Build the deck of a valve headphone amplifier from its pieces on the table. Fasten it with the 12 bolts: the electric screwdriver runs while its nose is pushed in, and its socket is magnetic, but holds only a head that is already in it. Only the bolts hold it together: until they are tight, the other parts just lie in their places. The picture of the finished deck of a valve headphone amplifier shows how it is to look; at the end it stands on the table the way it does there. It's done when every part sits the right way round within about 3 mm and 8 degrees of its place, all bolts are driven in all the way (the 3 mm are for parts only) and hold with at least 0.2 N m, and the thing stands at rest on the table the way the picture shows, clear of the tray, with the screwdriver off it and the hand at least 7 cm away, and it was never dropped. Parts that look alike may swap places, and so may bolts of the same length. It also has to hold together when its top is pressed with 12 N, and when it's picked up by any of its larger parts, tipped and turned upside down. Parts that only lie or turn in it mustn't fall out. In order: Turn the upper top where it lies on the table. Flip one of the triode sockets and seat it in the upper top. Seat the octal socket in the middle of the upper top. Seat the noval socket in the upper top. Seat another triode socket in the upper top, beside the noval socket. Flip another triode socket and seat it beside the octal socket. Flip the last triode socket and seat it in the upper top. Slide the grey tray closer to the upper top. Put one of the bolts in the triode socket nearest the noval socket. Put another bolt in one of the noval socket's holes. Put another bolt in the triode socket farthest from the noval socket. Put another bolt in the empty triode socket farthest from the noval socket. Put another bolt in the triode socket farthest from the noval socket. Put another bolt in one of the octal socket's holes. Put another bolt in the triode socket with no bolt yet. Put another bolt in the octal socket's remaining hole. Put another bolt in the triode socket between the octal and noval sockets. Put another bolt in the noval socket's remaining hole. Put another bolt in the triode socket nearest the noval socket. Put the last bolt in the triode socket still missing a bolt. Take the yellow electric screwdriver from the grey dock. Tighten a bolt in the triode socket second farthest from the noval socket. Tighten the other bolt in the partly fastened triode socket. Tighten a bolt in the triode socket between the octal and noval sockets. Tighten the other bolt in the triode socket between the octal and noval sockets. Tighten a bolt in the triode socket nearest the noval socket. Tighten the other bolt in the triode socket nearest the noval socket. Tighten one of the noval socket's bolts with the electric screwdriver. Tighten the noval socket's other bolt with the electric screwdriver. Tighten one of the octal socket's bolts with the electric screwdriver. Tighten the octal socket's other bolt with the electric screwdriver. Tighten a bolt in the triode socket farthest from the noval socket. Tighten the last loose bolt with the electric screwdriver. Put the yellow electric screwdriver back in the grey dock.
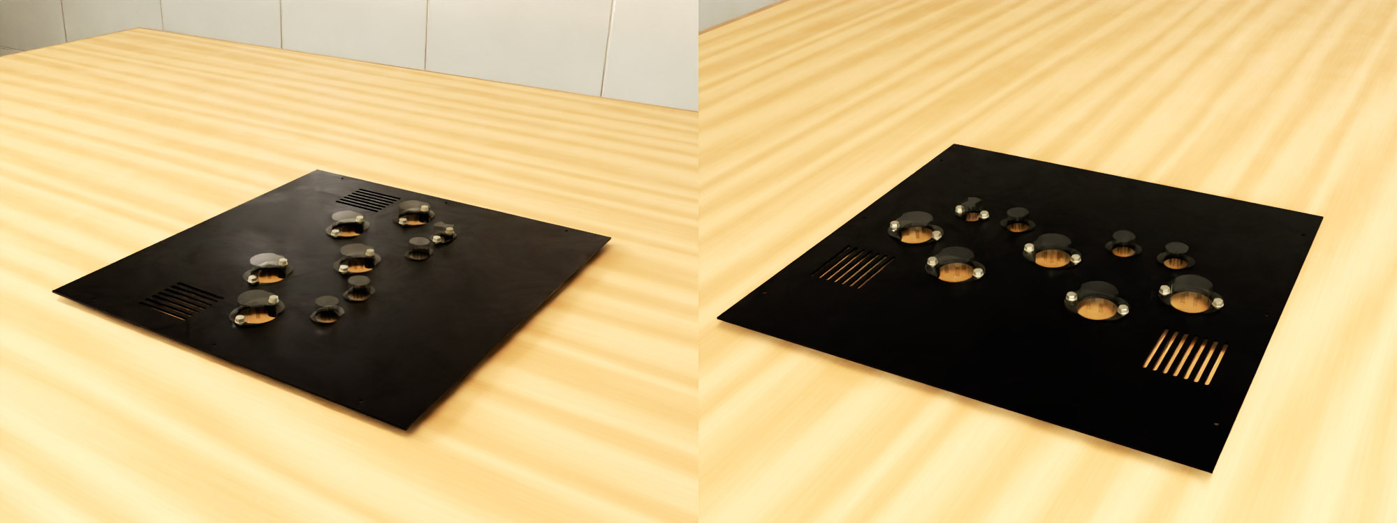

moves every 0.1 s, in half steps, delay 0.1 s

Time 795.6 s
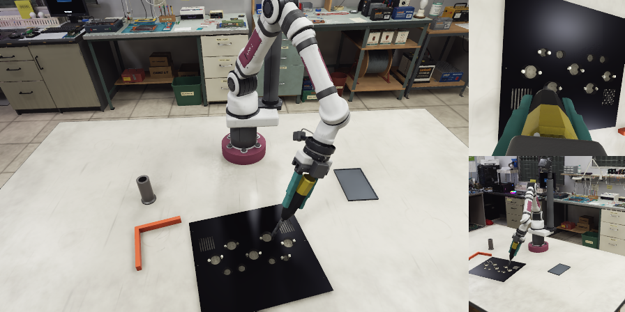C537 R531636376467591475410462479033

R514500501500500504500
R510498501
R506494501500500498500
R500486502501500494500
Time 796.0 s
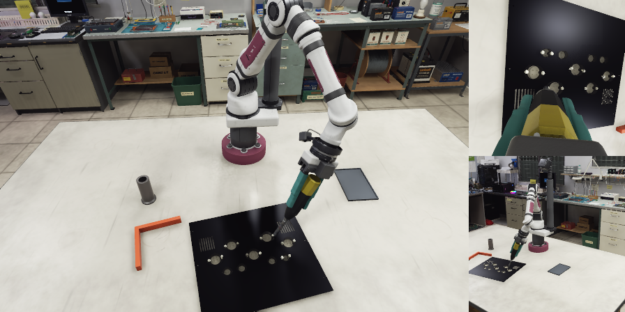C537 R533637376464590475411459480033

R494480499501500490500
R492476495501500486500
R491472491503500486500
R488474483506500482500
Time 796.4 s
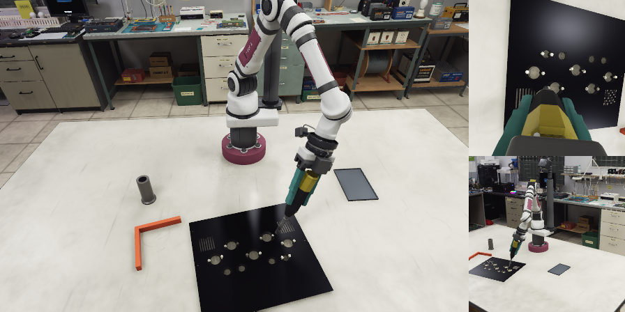C537 R532633376472593476408466479033

R485478470506500474500
R481484464507500469500
R480490462505500466500
R479496466505500470500
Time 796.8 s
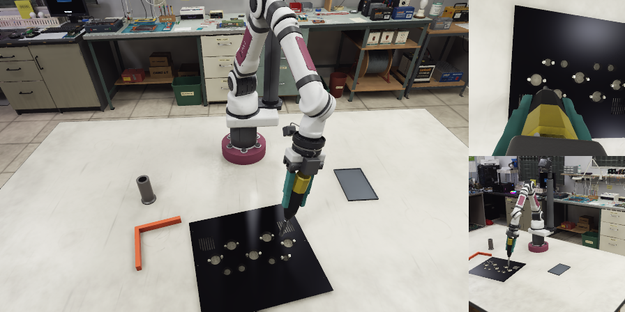C537 R529629370490598481404486478033

R485504472502500476500
R492506483501500486500
hold
hold
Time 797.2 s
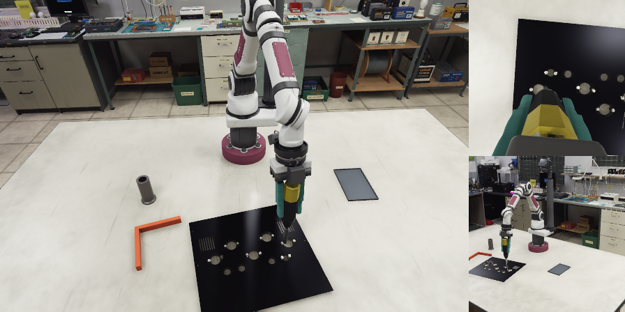C537 R526630365504598483402500478033

hold
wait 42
R496502504
R489508511
R489510513
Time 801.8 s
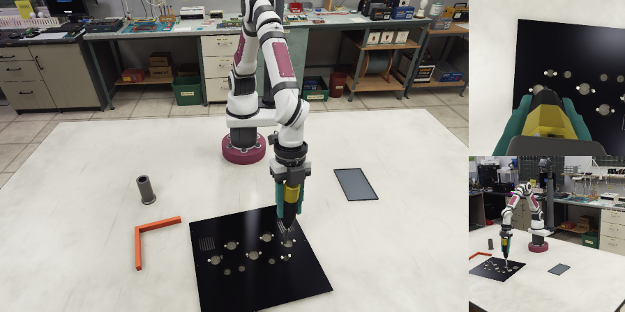C537 R526630365504598482402500478033

R495508510
hold
R502500500
R502500500
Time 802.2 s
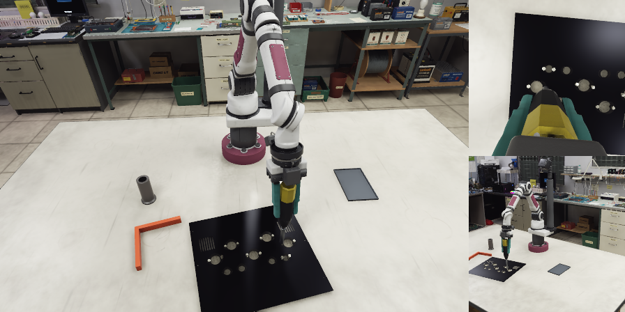C537 R525632367504598482402500478033

R502502500
hold
R500500500
hold
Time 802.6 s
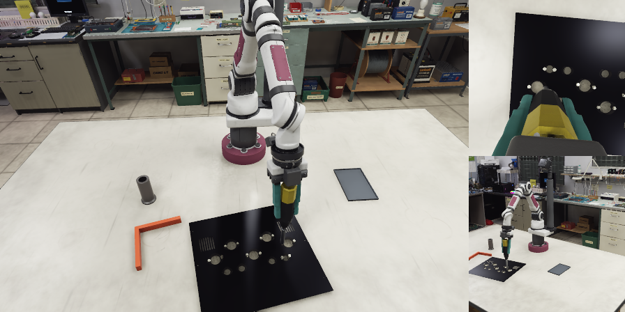C537 R525633367504598482402500478033

R500502500
hold
R500504500
R500506500
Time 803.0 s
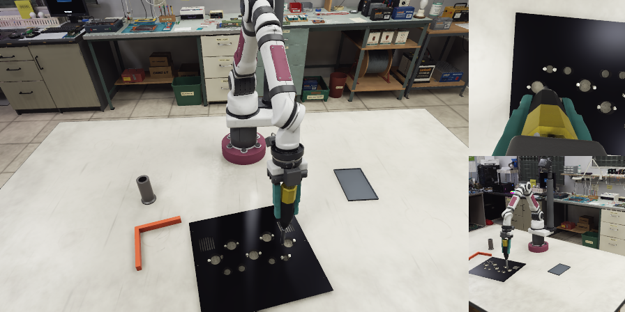C537 R525633367504598483402500478033

R500508500
R500508500
R500510500
R500510500
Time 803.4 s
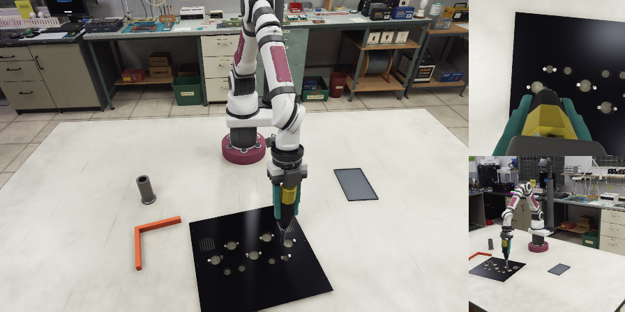C537 R525634367504598482402500478033

hold
hold
R500508500500500500500
hold
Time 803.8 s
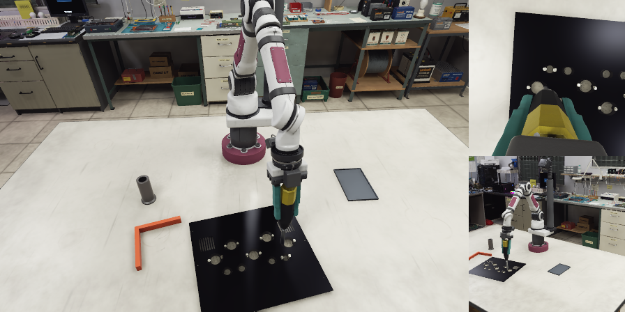C537 R525634367504598482402500478033

hold
R500506500
hold
hold
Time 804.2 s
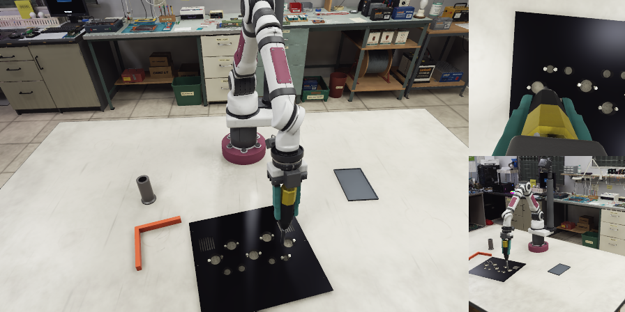C537 R525634367504598483402500478033

R500506500
hold
R500506502
hold
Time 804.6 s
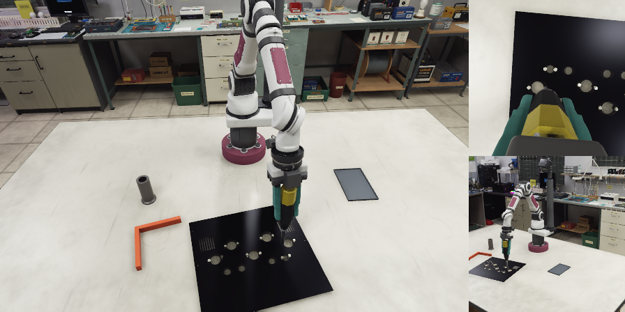C537 R525634367504598483402500478033

R498506500
R498508500
hold
hold
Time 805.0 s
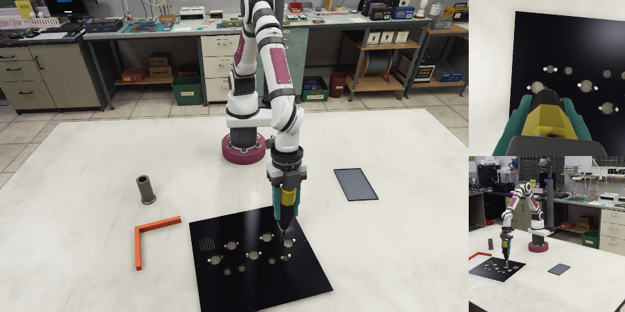C537 R525635367505598483402501478033

hold
hold
hold
hold
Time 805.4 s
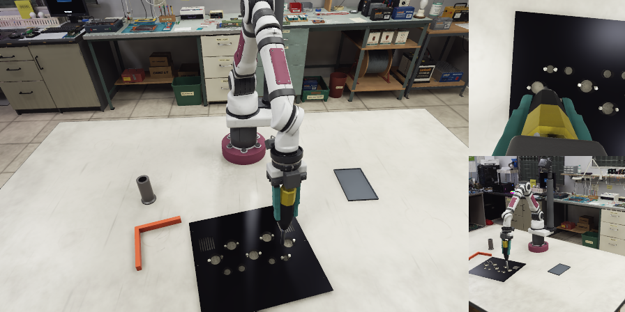C537 R525635367505598483402501478033

hold
R500506500
hold
hold
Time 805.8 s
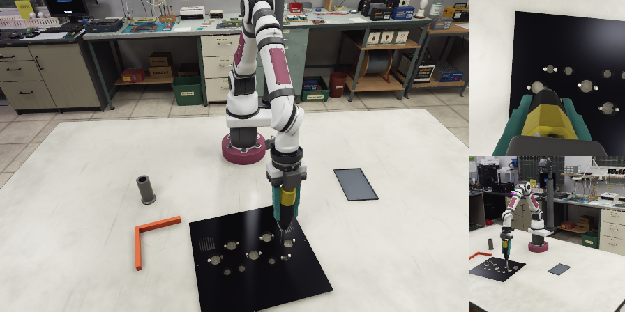C537 R525635367505598483402501478033

hold
hold
hold
hold
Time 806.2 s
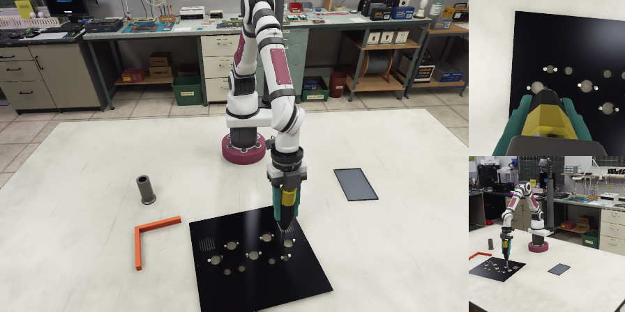C537 R525635367504598483402500478033

hold
hold
hold
hold
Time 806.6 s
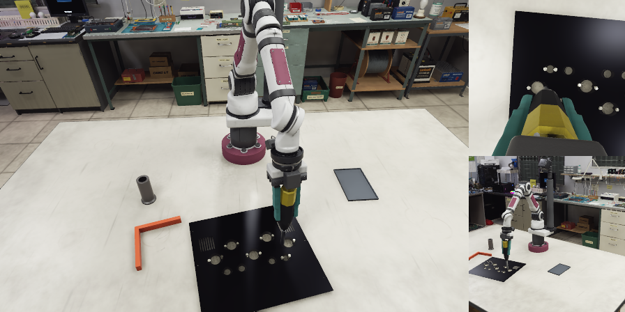C537 R525635367504598483402500478033

hold
hold
hold
hold
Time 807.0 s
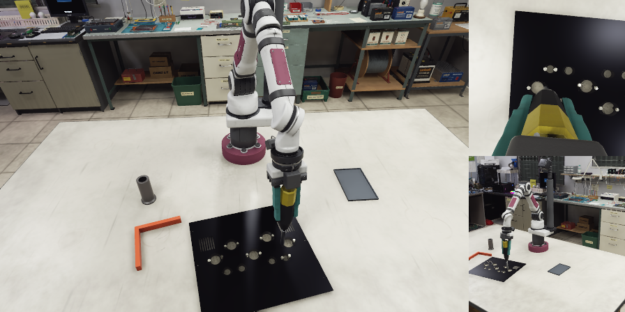C537 R525635367504598483402500478033

hold
hold
hold
hold
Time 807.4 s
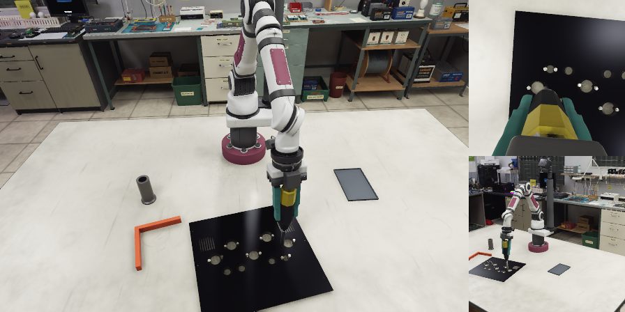C537 R525635367504598483402500478033

R500500502
R500496502
R496498500500500496500
R494500497503500492500
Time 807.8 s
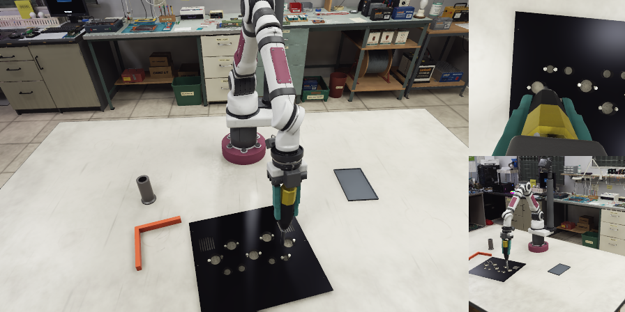C537 R525634367504598482402500478033

R490500497503500490500
R488500497503500488500
R484500496504500484500
R484500496504502484500
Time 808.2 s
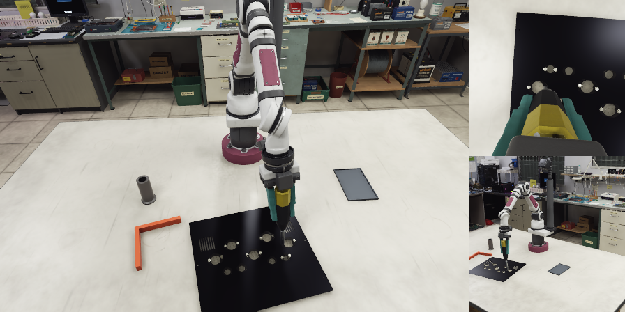C537 R523634366513598485403509477033

R484500496503502486500
R484500496503500486500
R482500494503500486500
R482500494503500488500
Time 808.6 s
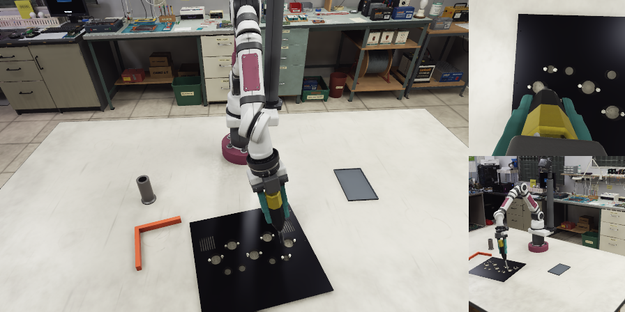C537 R520635365524596487405521478033

R482500496503502488500
R480502496503502488500
R480502496503500488500
R482502496503500488500
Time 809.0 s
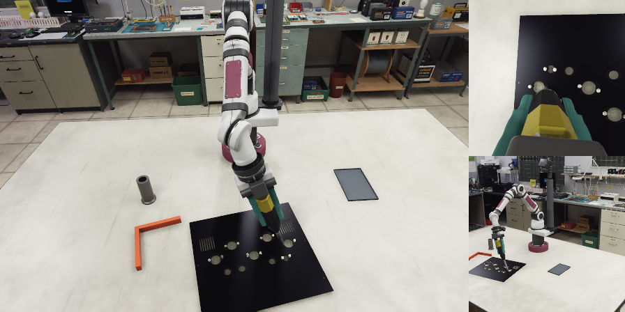C537 R516636364534593490407532479033

R482502496501500488500
R484504496501502490500
R488502497501500494500
R492500497500500496500
